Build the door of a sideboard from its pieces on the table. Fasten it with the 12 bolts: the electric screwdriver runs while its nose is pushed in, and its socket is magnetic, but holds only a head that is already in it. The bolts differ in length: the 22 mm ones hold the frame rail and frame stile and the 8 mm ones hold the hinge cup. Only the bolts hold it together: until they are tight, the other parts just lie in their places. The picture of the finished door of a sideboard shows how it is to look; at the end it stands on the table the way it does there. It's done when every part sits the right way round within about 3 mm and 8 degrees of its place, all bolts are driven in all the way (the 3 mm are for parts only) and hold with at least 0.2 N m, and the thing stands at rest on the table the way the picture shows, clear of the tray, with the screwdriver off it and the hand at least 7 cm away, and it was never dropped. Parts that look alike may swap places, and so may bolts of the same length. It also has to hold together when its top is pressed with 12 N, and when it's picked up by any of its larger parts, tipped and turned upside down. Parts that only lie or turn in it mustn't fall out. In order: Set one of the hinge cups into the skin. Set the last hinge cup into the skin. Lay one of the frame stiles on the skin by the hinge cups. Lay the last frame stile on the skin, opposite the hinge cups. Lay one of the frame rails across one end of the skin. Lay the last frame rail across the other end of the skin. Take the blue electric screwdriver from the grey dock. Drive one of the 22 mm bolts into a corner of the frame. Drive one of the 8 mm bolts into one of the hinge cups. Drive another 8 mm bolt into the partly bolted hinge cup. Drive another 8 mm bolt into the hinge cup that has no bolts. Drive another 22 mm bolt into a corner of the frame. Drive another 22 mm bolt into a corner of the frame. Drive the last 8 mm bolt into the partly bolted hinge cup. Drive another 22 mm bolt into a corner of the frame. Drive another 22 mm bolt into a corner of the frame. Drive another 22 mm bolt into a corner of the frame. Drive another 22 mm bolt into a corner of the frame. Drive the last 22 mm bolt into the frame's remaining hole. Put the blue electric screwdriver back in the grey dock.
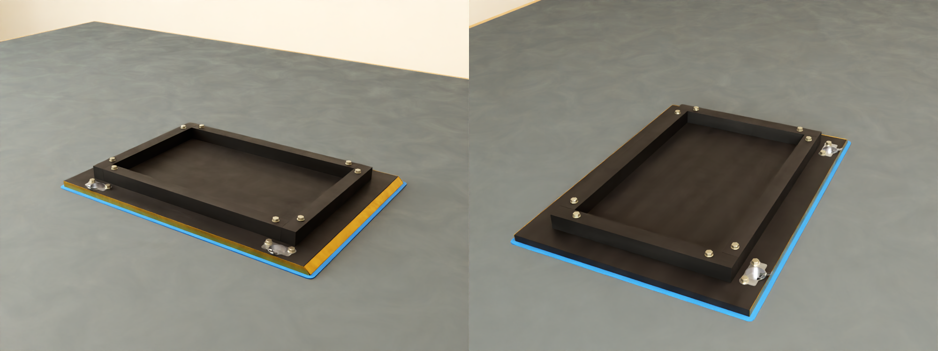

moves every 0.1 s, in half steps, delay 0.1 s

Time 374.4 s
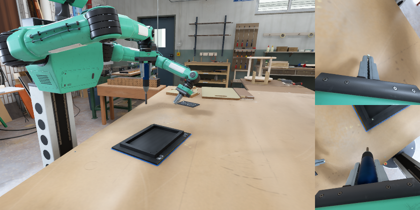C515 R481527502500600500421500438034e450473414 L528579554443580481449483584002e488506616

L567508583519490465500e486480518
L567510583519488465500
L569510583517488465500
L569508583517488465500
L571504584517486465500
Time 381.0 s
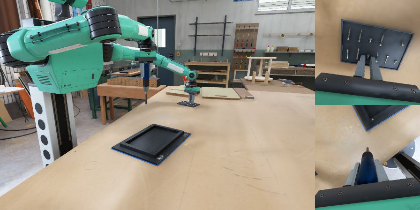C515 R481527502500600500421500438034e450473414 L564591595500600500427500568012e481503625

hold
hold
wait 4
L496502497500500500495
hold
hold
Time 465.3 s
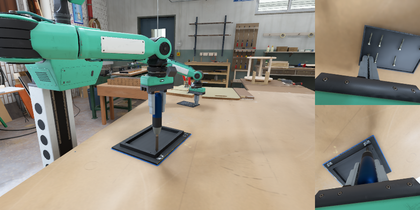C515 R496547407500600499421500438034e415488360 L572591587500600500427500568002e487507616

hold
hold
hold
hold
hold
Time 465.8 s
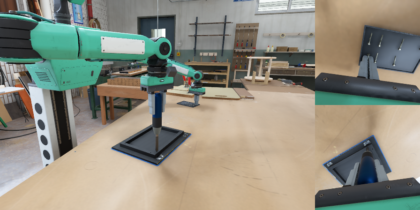C515 R496547407500600499421500438034e415488360 L572591587500600500427500568002e487507616

hold
L498502498
R498508500 L498498498
R498510500 L498492498
L498478498
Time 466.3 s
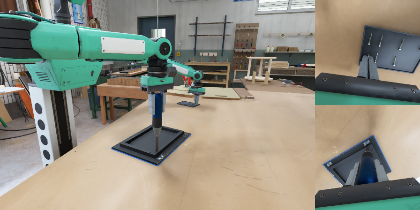C515 R496547407500600499421499438034e415488360 L572591587500600500427500568002e487507616

L493466496
L472466476498504510500
L452474456494508521500
L435482436488510530500
R498508498 L423488427485512534500
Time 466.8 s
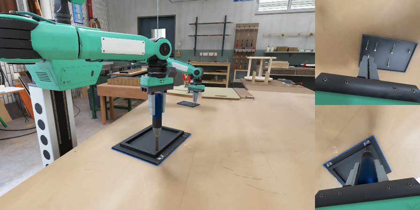C515 R496547407500600499421499438034e415488360 L566584582493600498429496570002e487505618

L419490425485512536500e513504484
R496508499 L419490425485512536500
L422488423483512535500
L420490423483512535500
R498508500 L422488423481510535500
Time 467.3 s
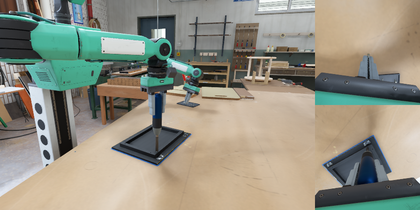C515 R496547407500600500421500438034e415488360 L545582563461591487441486579002e489507615

L420486423481510535500
R496508499 L418488422481510535500
L421488425479508535500e513522476
L422488423477508534500
R498508500 L424488423479508533500
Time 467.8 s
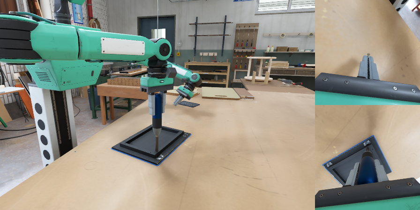C515 R496548407500600499421500438034e415488360 L523579542432570478454483587002e491512610

L421488425479508533500
L422486429477506532500
L422484429477504532500e505532475
R496508497 L424482430477504532500
L427484428475504532500
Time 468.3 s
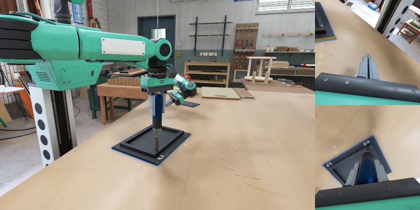C515 R496548407500600499421499438034e415488360 L501576523413541472465489593002e492521604

R498508500 L431488429477502532500
R498508500 L441490439480502527500
L451490449484500521500
L466492465489500514500e502520480
R496508499 L478494479492500509500
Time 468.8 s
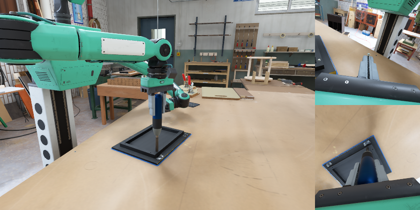C515 R496548407500600500421499438034e415488360 L484572505405510469469498595002e491532596

L488496489
hold
hold
hold
hold
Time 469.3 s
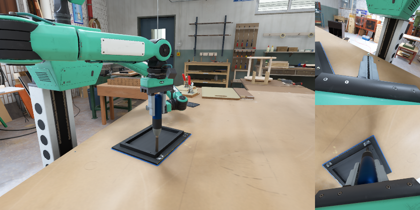C515 R496548407500600500421500438034e415488360 L481572503405505469469500595002e492533595

hold
hold
hold
hold
hold
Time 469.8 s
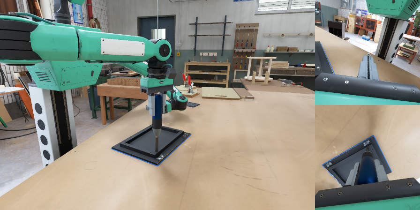C515 R496548407500600500421500438034e415488360 L481572503405506469469500595002e492533595

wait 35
R498504500
R498498500
R498488500
R498474502
R496462509
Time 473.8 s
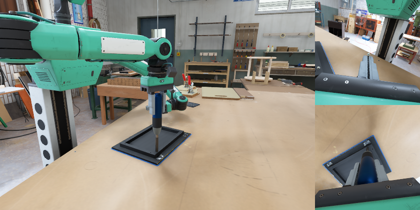C515 R496547407500600500421500438034e415488360 L481572503405505469469500595002e492533595

R491450523 L498498502500500500500
R486458548 L498498502
R485470576
R485478595
R486478599
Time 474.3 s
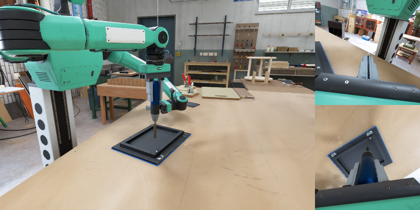C515 R493537420500600499421500438034e418483362 L481572503405505469469500595002e492533595

R486478599e544484544
R484478599
R483478596
R480478598
R478478598
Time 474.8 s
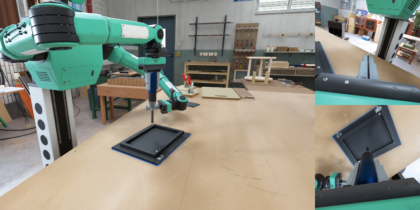C515 R490532448500600499421500439034e430480374 L481572503405505469469500595002e492533595

R478476600
R480474598
R481474594
R481476594
R480476598e534482576
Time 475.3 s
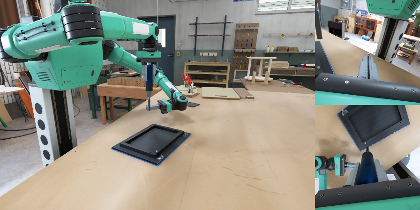C515 R486527475500600499421499439034e442476391 L481572503405505469469500595002e492533595

R482478598
R483482595
R485492575
R488504549
R493510523
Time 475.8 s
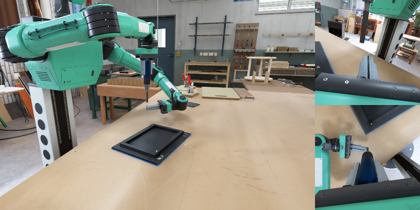C515 R483524499500600499421499438034e450472411 L481572503405505469469500595002e492533595

R496510507
R498506500
R496500499
hold
hold
hold
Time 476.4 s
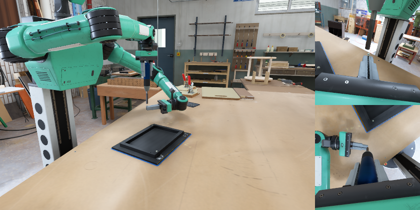C515 R483526501500600500421500438034e451473414 L481572503405505469469500595002e492533595

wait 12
R496500501
R495504505
R497504505
R497504505
R495502503
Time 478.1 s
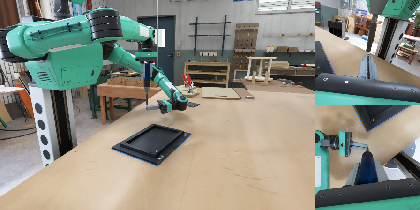C515 R483528502500600500421500439034e451474415 L481572503405505469469500595002e492533595

R496502501
R498504500
R498510500
R498514500
R496518499
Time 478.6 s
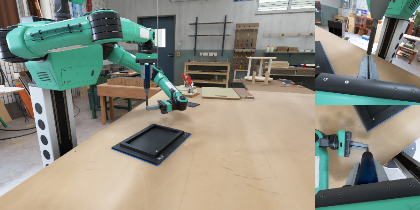C515 R483530503500600500421499438034e452475415 L481572503405506469469500595002e492533595

R496514497
R496510497
hold
hold
R496498499
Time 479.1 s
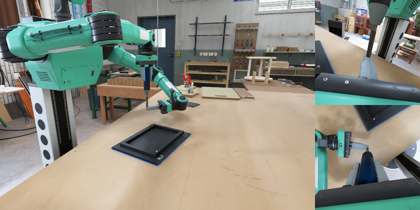C515 R483532503500600500421500438034e452476415 L481572503405506469469500595000e492533595

R496492499
R496494497
hold
hold
hold
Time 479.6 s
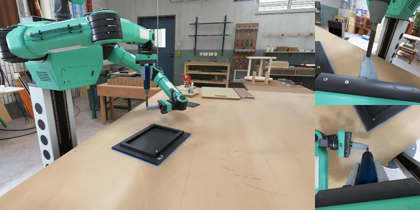C515 R482531503500600500421500438034e452476415 L481572503405506469469500595000e492533595

hold
hold
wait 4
L498496500500500500514
L498496500500500500507
hold
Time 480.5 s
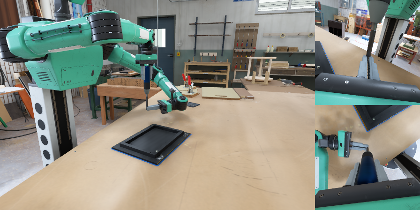C515 R483531502500600499421500439034e452475415 L481572503405506469469500595014e492533595

R496498499 L496498499
R496496499 L498498500
L504496501
L513496505
R495492497 L526496511
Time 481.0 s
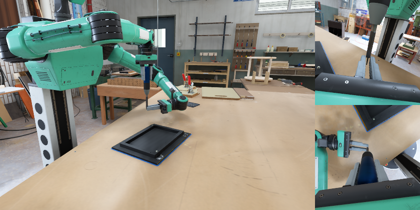C515 R482531503501600500421500438034e452476415 L482572503405506469469500595010e492533595

R492488490 L535500527490502490500
R493484476 L539504551470506465500
R495486454 L541506571454510446500
R500492429 L545506582447516438500
R506496409 L546506587445522436500
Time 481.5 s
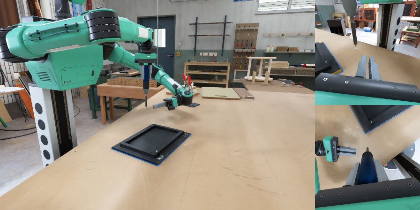C515 R482529497500600500421500438034e450475410 L492573514407521470476527593007e491529600

R508496400 L547508589447528436500e484458550
R508496400 L549508591451536437500
R508498400 L549506591455540438500
R508498398 L547508593457546438500
R508498398e456502434 L547508593461552441500
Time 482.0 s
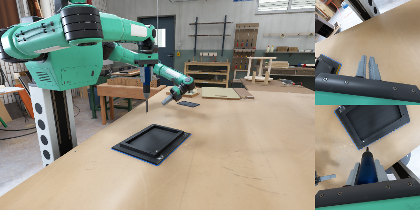C515 R484530471500600500421500438034e440477388 L507575539423559475530568567007e485518615

R508496400 L549506591465556442500
R508496400 L551506590469558443500
R508496400 L552504588474562446500
R507498402 L551506590480566447500
R509498404 L553504590486570448500
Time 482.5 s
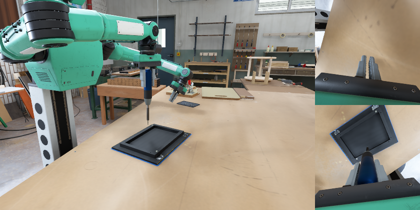C515 R486530443500600500421500438034e427478371 L522578564452586485586550512007e476507627

R511498406 L552502588491572451500
R509496402 L551502590495574452500
R508496400e460500467 L551500590501574455500
R506500409500500500500 L542504574505560464500
R504508431 L526514544505536476500
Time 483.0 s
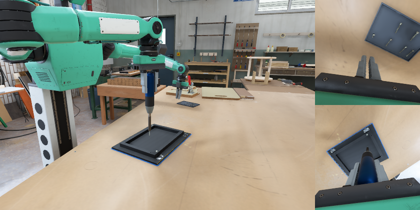C515 R489530415500600500421500438034e414480360 L538579589489599497584508446007e467496636

R503516456 L510522520502518488500
R502518482 L502516509
R499514496 L498510502
R498508500 L496502499500500500500
L496498499
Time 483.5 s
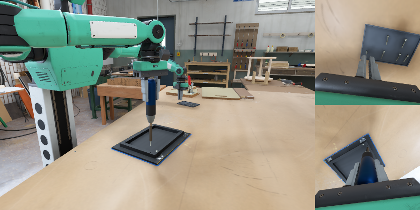C515 R490535405500600500421500438034e410482356 L542583595500600500573500432007e465495637

R496498499
hold
hold
hold
hold
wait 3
